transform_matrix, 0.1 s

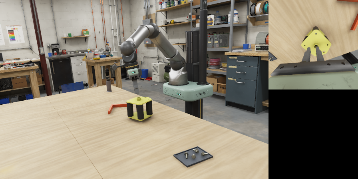R 589 290 159, -10 9 -99, -41 -91 -4, 19. Base. Camera 1100 1180 426, -47 -85 -24, -86 50 -7
matrix: 0.905 -0.413 -0.099 0.589 -0.405 -0.910 0.088 0.290 -0.127 -0.040 -0.991 0.159; gripper: 0.019
base: 0.000 0.000 0.000

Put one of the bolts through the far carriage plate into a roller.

matrix: 0.905 -0.413 -0.100 0.589 -0.405 -0.910 0.087 0.291 -0.127 -0.039 -0.991 0.159
base: 0.000 0.016 0.000
